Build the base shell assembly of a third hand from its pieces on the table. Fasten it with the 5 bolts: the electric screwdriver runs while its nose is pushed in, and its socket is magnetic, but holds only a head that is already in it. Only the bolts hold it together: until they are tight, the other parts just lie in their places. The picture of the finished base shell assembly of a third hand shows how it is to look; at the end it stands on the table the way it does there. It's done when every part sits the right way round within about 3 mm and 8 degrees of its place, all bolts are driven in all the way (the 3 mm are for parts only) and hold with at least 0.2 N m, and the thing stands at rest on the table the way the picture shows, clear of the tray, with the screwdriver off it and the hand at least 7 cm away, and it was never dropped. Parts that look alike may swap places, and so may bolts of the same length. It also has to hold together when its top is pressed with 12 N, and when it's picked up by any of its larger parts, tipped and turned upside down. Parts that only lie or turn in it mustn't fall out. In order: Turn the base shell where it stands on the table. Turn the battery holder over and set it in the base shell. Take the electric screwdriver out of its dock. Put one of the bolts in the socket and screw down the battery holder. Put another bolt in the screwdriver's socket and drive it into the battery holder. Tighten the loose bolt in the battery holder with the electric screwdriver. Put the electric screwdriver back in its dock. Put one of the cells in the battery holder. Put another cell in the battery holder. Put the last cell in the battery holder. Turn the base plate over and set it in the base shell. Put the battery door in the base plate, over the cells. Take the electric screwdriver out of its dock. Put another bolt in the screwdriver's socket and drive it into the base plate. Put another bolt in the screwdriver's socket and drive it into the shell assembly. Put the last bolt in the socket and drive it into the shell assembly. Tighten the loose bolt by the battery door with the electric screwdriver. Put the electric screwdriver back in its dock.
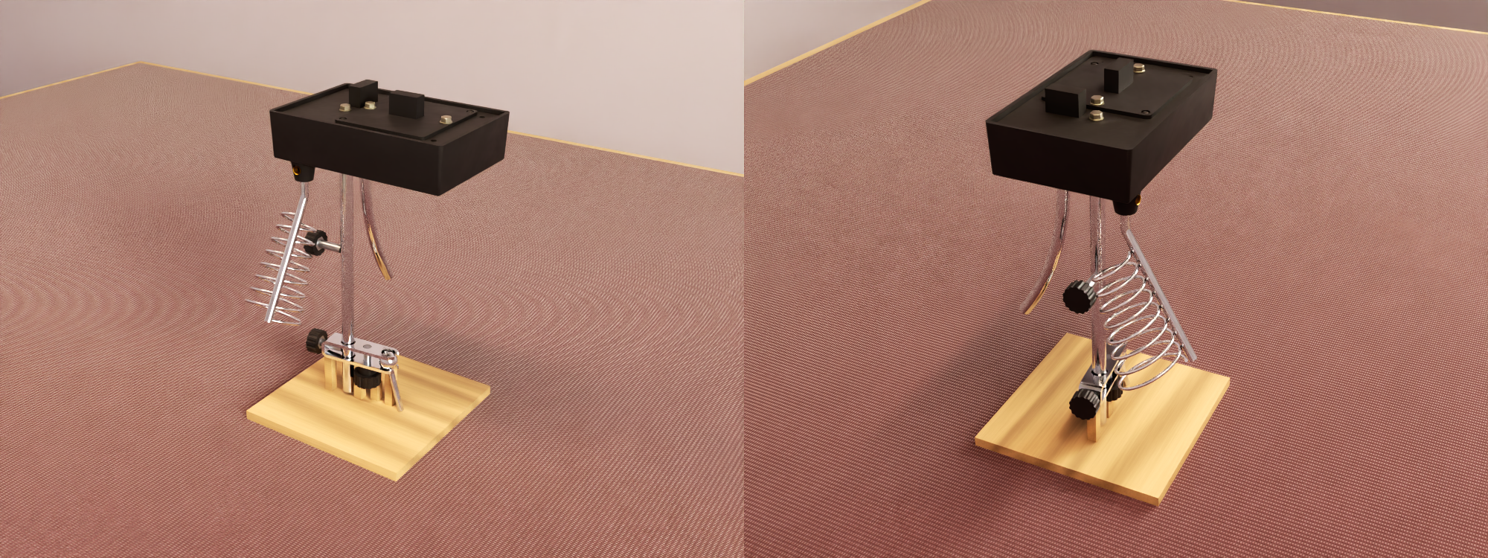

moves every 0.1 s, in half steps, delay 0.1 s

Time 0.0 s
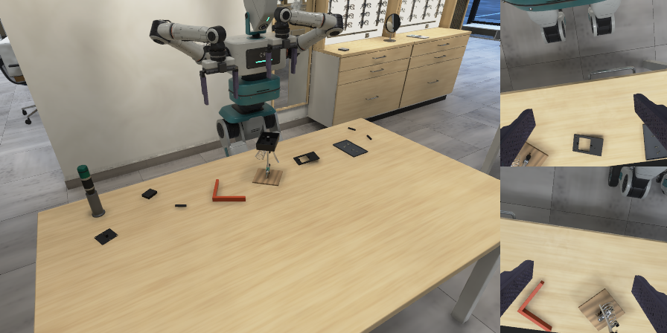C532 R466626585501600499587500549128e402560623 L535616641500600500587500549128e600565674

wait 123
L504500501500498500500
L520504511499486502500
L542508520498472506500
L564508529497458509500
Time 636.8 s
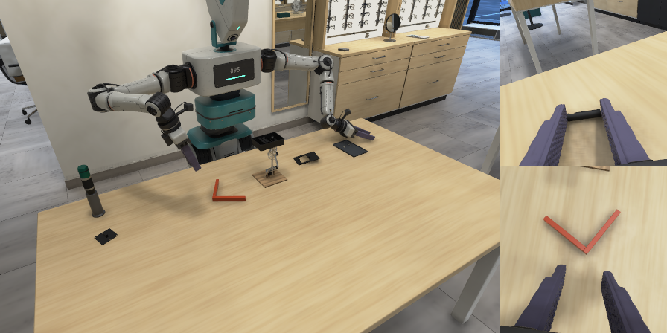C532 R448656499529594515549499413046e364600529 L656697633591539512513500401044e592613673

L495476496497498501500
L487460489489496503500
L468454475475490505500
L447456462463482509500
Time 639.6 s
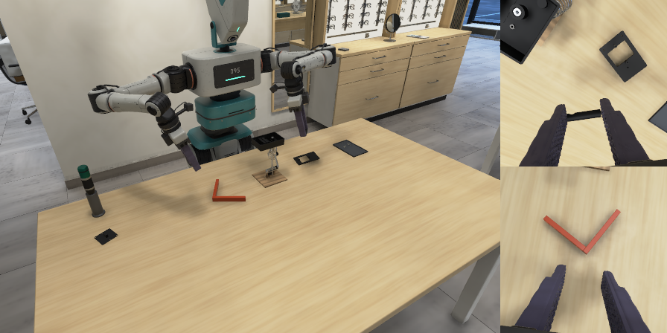C532 R448655499529595515549499413046e364602529 L550649549523597503520492598044e580587609

L417484433486440518500
L415482432487442519500
L416482436489444520500
L424484443492450516500
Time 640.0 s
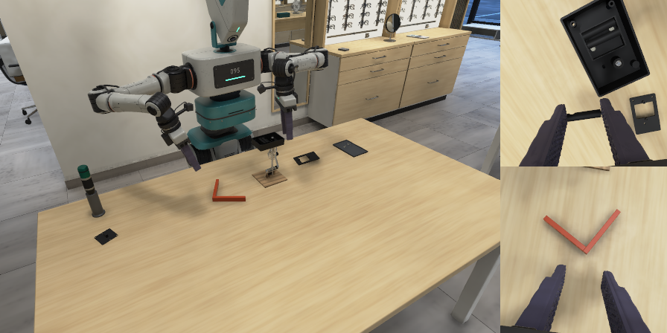C532 R448656499529595515549499413046e364602529 L531645534508600501475501597044e569587597

L442488458496462513500e461494470
L462494475498476508500
L485496489497490503500
hold
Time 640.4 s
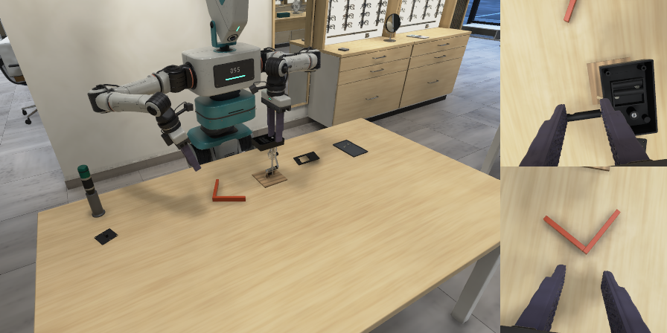C532 R448656499529595515549499413046e364601529 L519643526500600500451500587044e560586590

hold
L500500500
hold
hold
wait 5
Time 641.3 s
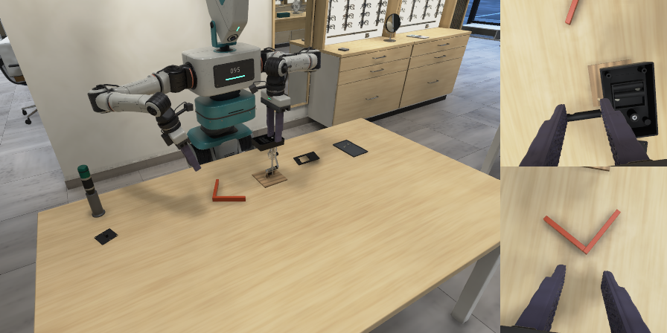C532 R448656499529594515549499413046e364601529 L519643526499600499451500587044e560586590

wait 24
L498502508502500501500
L490506524503500503500
L480508542506500506500
L475508551508500509500
L474510553508500509500
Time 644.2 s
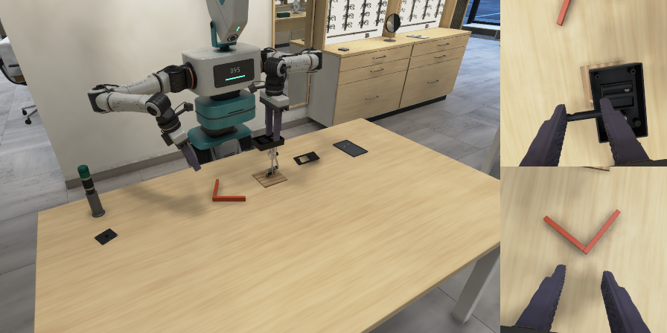C532 R448656499529594515549499413046e364601529 L517644531497600502451497587044e562587591

L478514548508500507500
L484516535507500504500
L493516521
L497514509501500503500
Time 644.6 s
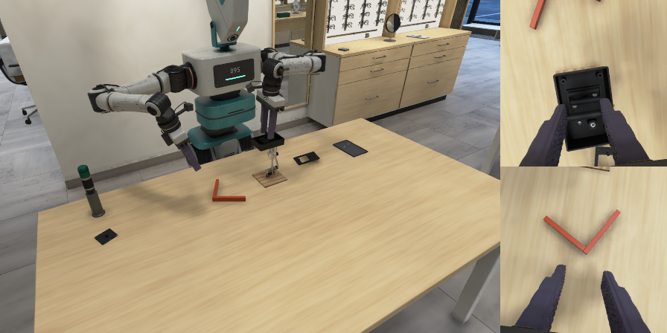C532 R448656499529594515549499413046e364601529 L512647542492599507452490587044e567591594

L499508502
hold
hold
hold
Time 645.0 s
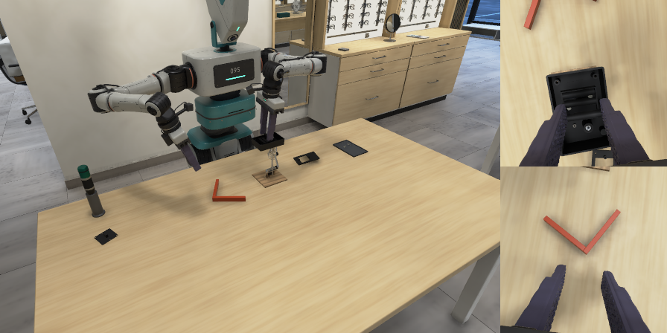C532 R448656499529594515549499413046e364601529 L512649542491599507452489587044e567592594

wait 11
L500502500
L500504500
L501506498
L501506496
L501506496
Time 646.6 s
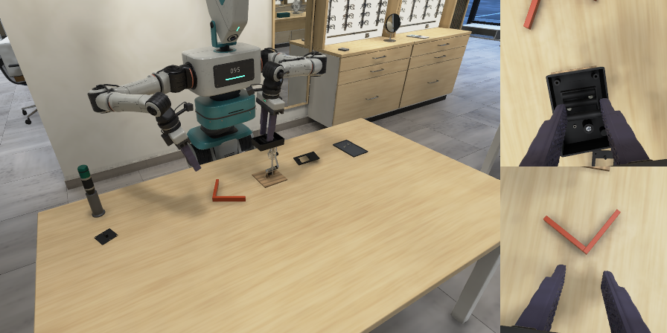C532 R448656499529594515549499413046e364601529 L512650542491599507452489587044e567592594

L501504496
L501502496499500497500
L501502498497500497500
L501502498496500499500
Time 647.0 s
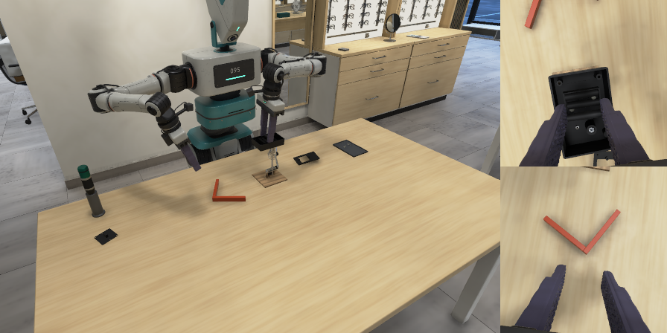C532 R448656499529594515549499413046e364601529 L512650541491599507452490587044e567593594

L502502501496500499500
L500502500496500499500e503490505
Re499496502 L500500500497500497500
L500498500497500497500e501496503
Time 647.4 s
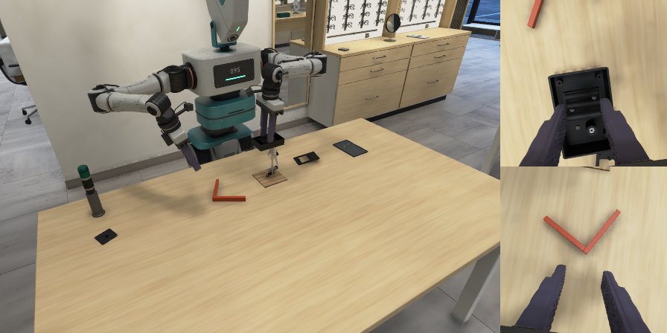C532 R448656499529594515549499413046e364602529 L512651541493600504452493587044e567592594

Re499496502 L500502500494500498500
L500502500496500499500
L500500500496500499500
L500504500497500497500
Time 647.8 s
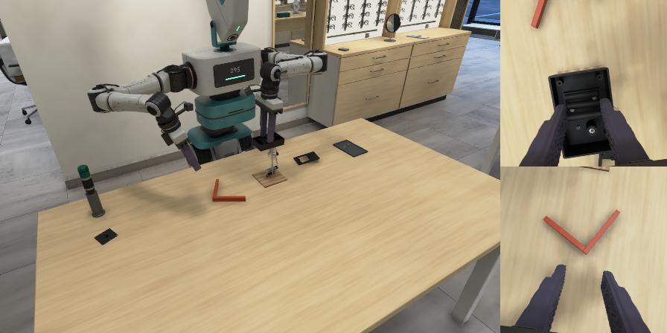C532 R449655499529594515549499413046e364601529 L512651541494600501452497587044e568590595

L503500499497500497500
L502500501
L500504500498500499500
L500506500
